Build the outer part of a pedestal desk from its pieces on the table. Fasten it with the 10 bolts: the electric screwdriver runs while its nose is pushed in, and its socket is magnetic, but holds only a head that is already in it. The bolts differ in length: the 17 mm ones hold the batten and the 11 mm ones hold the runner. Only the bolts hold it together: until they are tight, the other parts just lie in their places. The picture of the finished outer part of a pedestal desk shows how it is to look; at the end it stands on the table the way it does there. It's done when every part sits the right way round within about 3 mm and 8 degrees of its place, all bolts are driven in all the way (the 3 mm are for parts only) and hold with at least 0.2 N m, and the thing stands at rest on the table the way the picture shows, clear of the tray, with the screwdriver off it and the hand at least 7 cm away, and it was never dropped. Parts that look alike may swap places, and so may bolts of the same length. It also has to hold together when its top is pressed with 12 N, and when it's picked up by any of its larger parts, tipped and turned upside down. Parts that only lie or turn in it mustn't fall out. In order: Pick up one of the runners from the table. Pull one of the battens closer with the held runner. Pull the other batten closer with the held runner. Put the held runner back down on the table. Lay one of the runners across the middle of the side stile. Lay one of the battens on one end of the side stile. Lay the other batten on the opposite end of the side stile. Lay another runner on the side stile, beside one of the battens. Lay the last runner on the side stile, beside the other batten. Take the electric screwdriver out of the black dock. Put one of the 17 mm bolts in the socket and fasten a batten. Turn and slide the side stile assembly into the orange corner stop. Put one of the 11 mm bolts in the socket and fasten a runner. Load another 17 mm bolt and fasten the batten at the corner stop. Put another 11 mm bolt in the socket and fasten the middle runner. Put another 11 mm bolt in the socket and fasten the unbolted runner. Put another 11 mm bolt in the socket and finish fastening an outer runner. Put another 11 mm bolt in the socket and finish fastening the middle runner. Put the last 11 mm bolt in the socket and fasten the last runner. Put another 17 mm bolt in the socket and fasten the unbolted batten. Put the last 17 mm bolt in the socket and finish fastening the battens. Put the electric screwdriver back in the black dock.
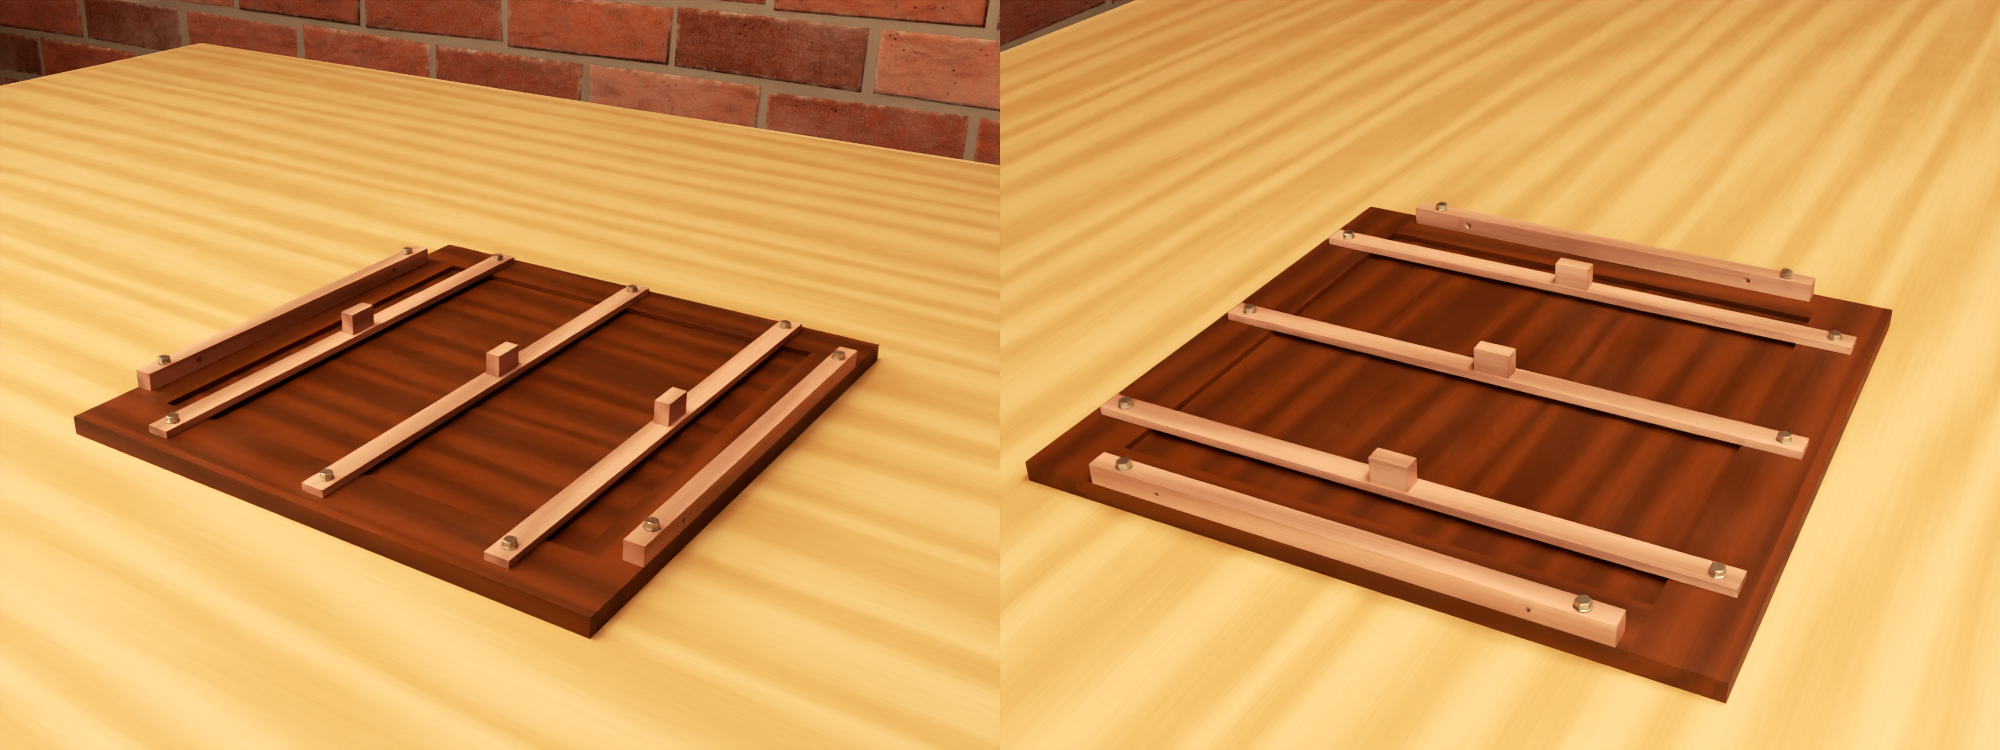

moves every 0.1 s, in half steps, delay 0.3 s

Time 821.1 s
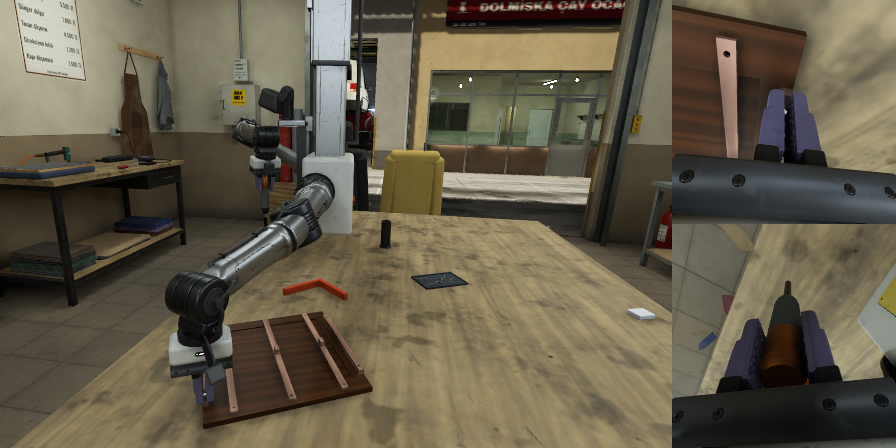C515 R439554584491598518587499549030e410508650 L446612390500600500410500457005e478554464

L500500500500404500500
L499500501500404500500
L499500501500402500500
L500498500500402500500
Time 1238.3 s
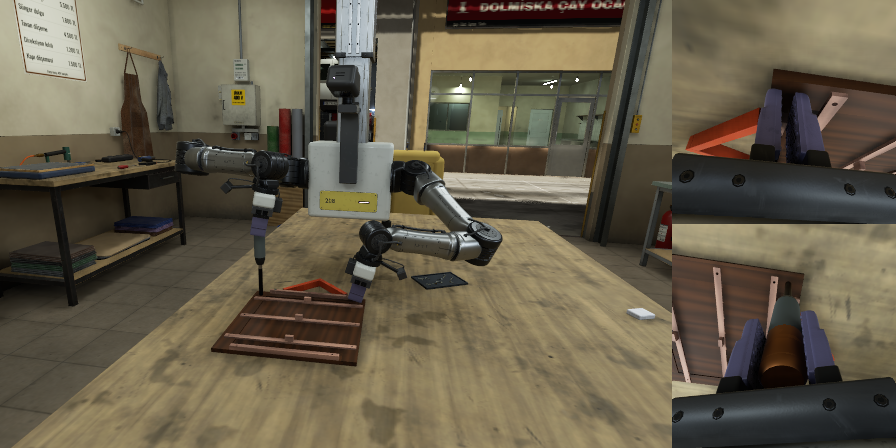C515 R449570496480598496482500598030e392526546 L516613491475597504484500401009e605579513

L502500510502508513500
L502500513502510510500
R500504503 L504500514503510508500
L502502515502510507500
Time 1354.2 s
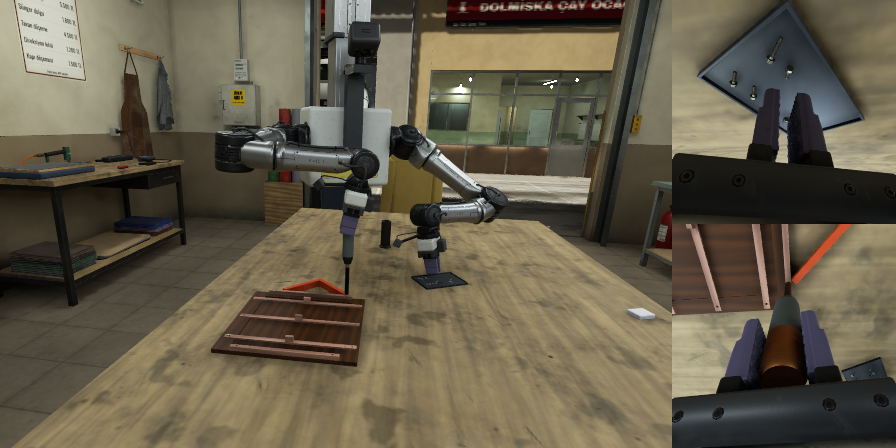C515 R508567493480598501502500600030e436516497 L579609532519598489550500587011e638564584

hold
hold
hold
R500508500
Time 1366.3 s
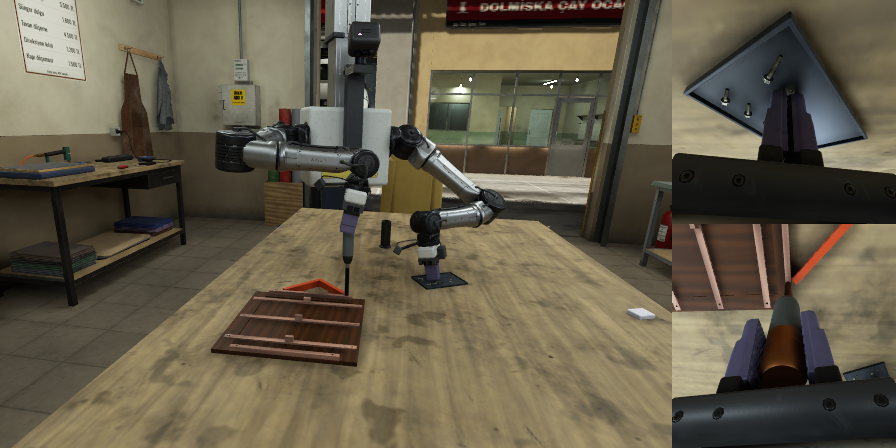C515 R508567500480597486502514599030e437516496 L580615533519598490547500588001e637566586

R503516554465500501500e565452493
R502520552467500501500e581452497
R500514543473500500500e574460501 Le500502500
R500498524
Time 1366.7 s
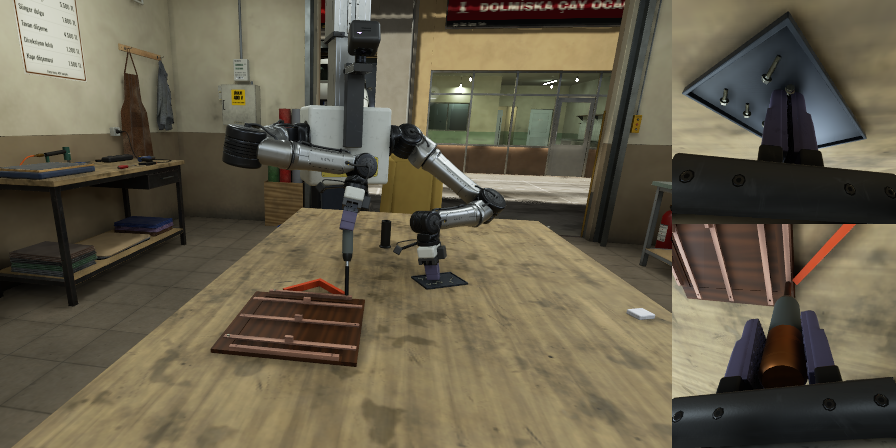C515 R509570511479590461502540591030e447510495 L580615533519598490547500588001e637566586

R500488506494500500500
hold
hold
hold
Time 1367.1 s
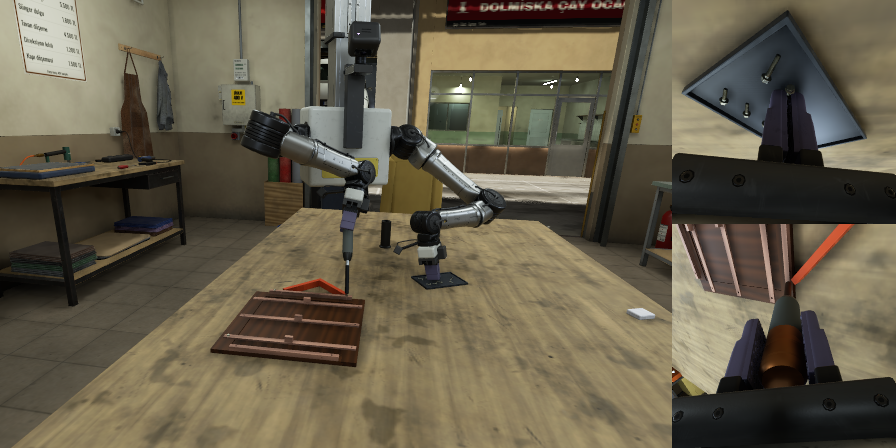C515 R509571517479584450502551586030e456504495 L580615533519598490547500588001e637566586

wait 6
R500496500
R500490500501498501500 L501494499500502500500
R501484499503496503500 L501484496500506500500
R508476491504490504500 L506468484499516499500
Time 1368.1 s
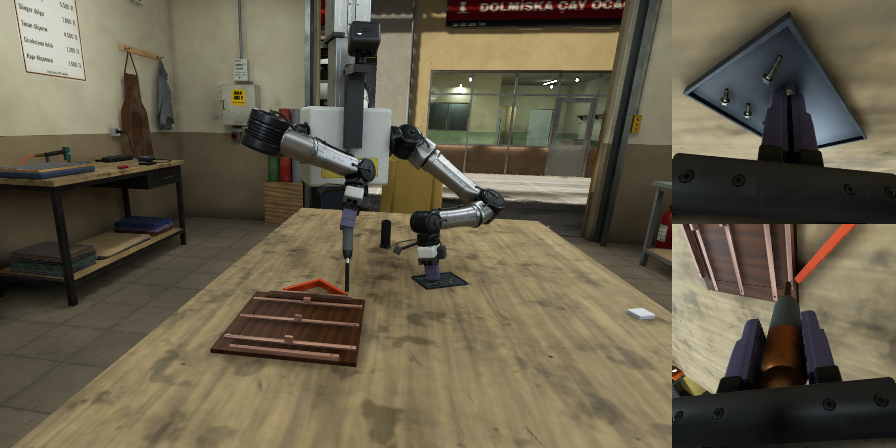C515 R509571516479584450502552586030e456504495 L580615533519598490547500588001e637566586

R517468481507484507500 L512456471498528496500
R530458473513476509500 L523444453498542493500
R539454465518468513500 L529440440497552492500
R547452456522460514500 L535436424494564489500
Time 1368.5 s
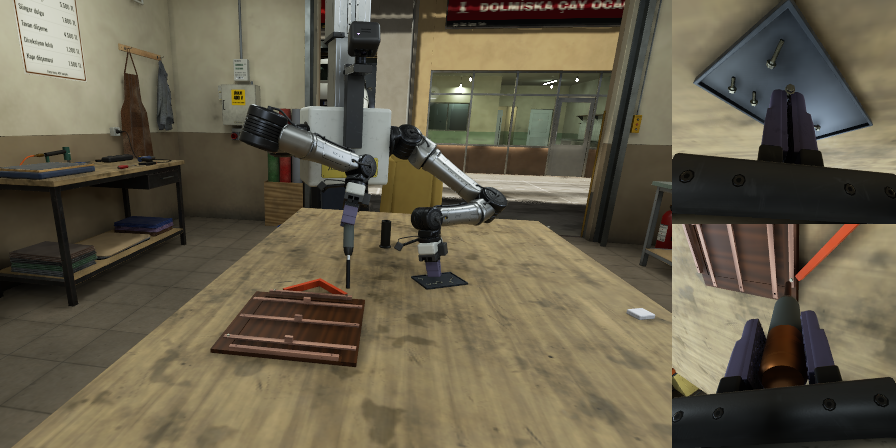C515 R510566515480585452494548588030e455500496 L581609530519597487556500583001e638563584

R555456450524454516500 L536436417493570486500
R558458444525450514500 L534438413495576482500e517438469
R558460444523450513500 L530442415493580478500
R556458446523448513500 L526446419491584474500
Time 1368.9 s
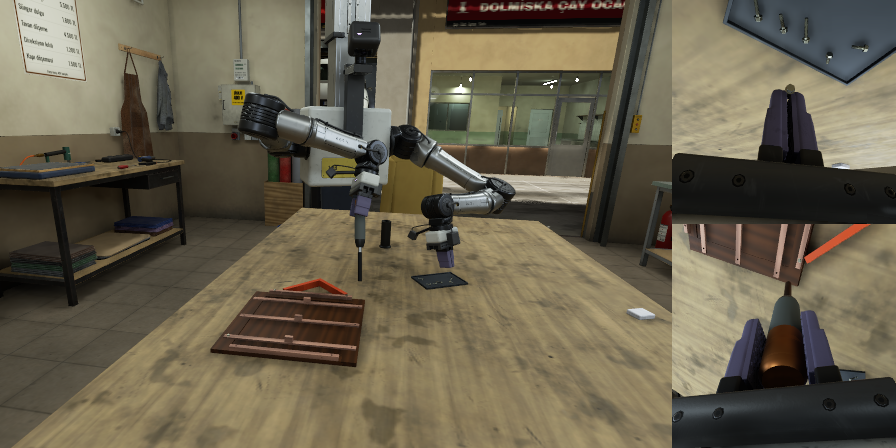C515 R520557506482590461466531589030e454494497 L587596515519595476586496551001e642552579

R556458448523448510500e526486504 L521452422491584471500
R551464452522450509500 L515458428492584466500
R544472456519454506500 L509462433492582464500
R538482467514462505500 L501470442490582459500
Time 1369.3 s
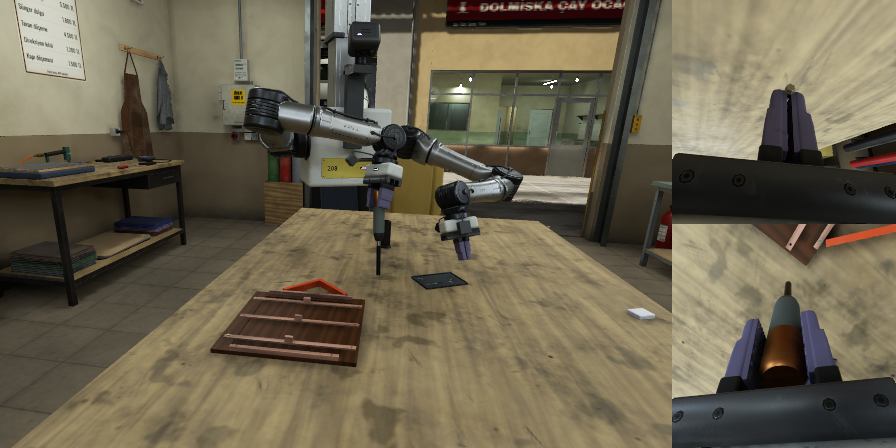C515 R531549495486595473434512574030e458491497 L593585499517590461598480496001e644542573

R530488476511472502500 L491476450489580458500e497468482
R519496485507482501500 L482484457489578455500
R509502490504490501500 L474490461489576453500
L464500468488574447500
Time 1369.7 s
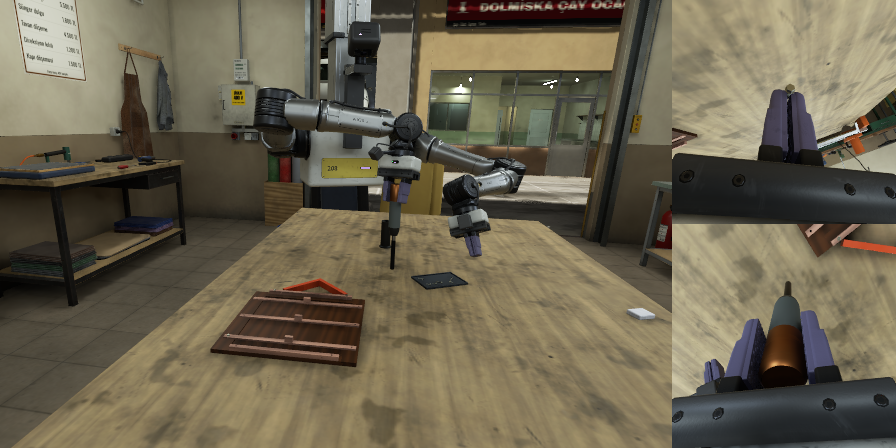C515 R539545487489598481416501554030e463492498 L594579486514583446571454447001e644535569

R500500500500498500500 L459506474488570444500
L451512483487568443500e483486471
L447516490485566441500
L440524498485564439500
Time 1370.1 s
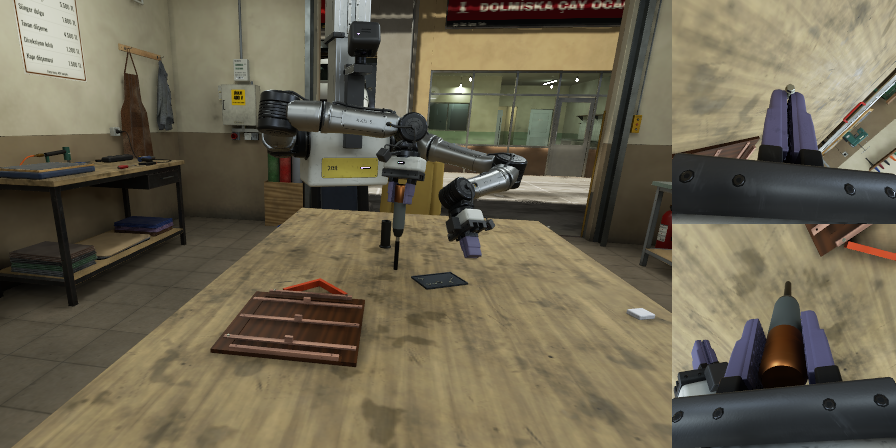C515 R541545486490598483414500550030e464493497 L587578479511574433515432428001e641531565

L434534505486560437500
L424540513486558434500
L419542516485554433500
L418546521483550434500
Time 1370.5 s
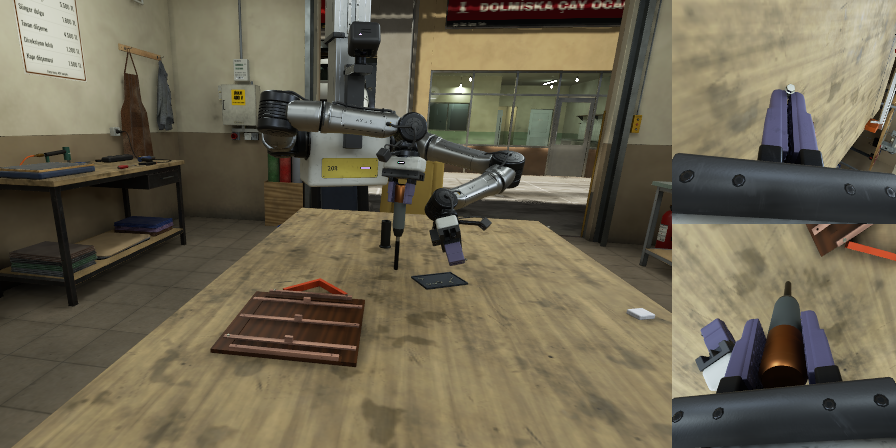C515 R541545486490598482413500550030e464493497 L575583478507562422453433443001e636531558

L417550525485544436500e434514447
L419550528485540439500
L424544529485534444500
R499500499501500501500 L435538528489528455500
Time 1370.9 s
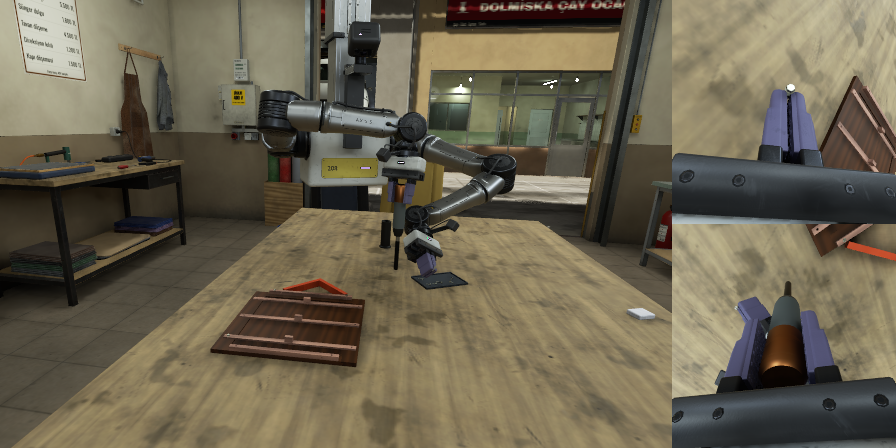C515 R541545486490598482413500550030e464493497 L558593483504550414411462474001e625534548

L449528524492522464500
L468516515493514475500
L481506507496508486500
hold
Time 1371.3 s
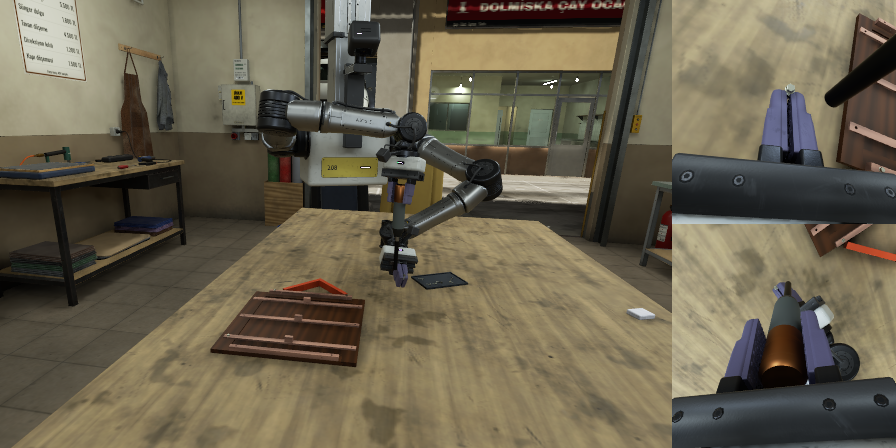C515 R540545486489598483413499550030e464493497 L544600488500541409400493496001e612537541

L497500500500502497500
hold
hold
hold
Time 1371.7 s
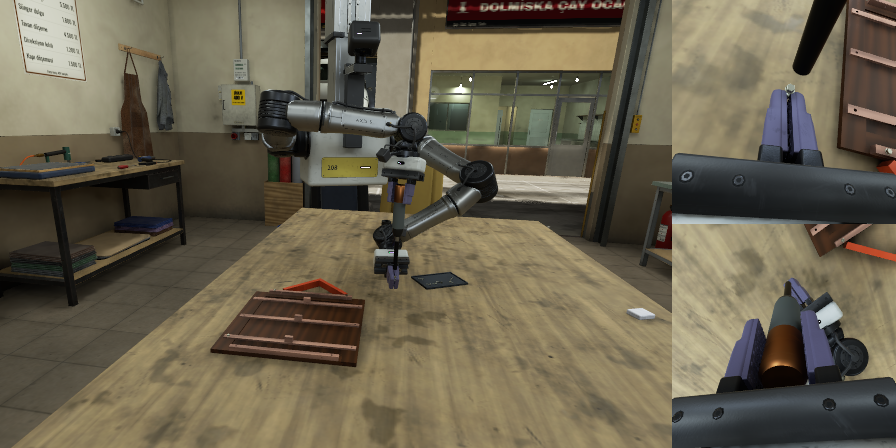C515 R541545486489598483413499550030e464493497 L542601489500540408400500500001e610538539

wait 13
R501504501
R501510501
R501514501
R501516501
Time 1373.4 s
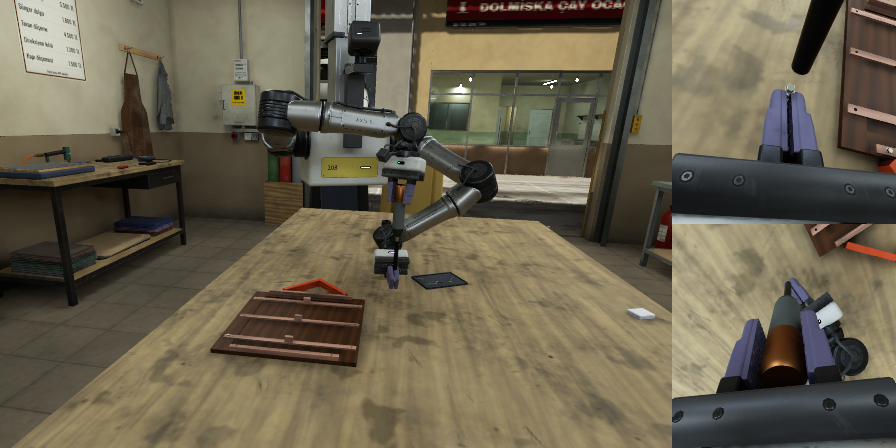C515 R541545486489598483413499550030e464493497 L542601489500539408400500501001e609538539

R501516501
R500512500 L500498500
R500506500
R500504500
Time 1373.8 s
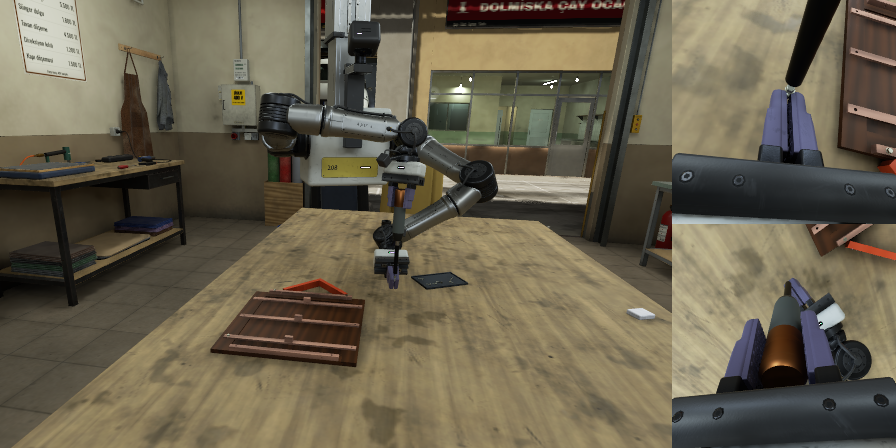C515 R541549486489598483413499550030e465495497 L542601489500540408400500501001e609538539

hold
hold
hold
hold
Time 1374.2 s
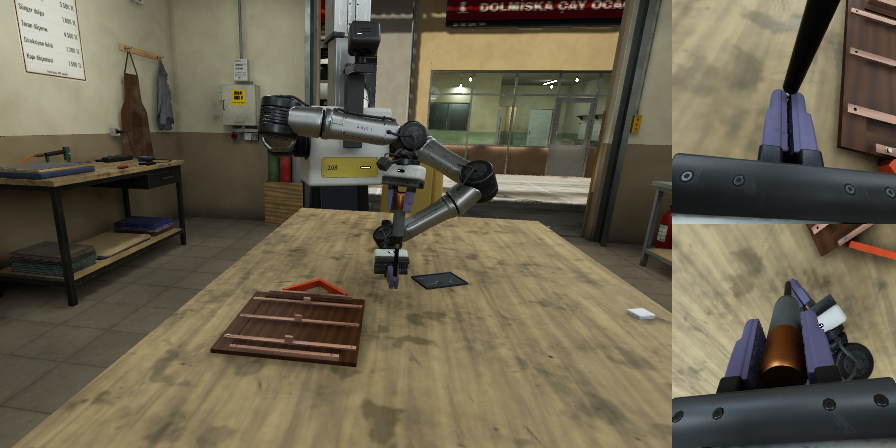C515 R541550487489598483413499550030e465496497 L542601489500540408400500501001e610538539

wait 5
R500500497500502500500
R500500497500514500500
R501500499500530500500
R499500501499538499500
R497500503499540499500
R497500500499540499500
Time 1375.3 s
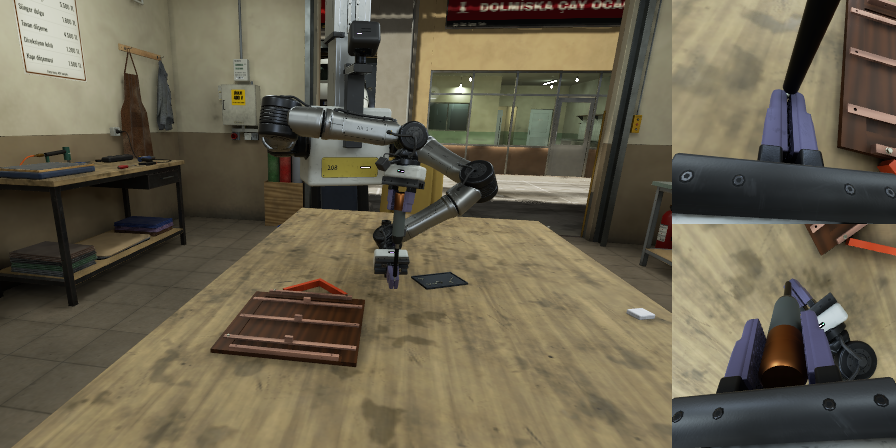C515 R541550486487598485419499559030e466496497 L542601489500540408400500501001e609538539

R499498499500540500500
R500498500500540500500
R501498501499540501500
R501500501500540500500
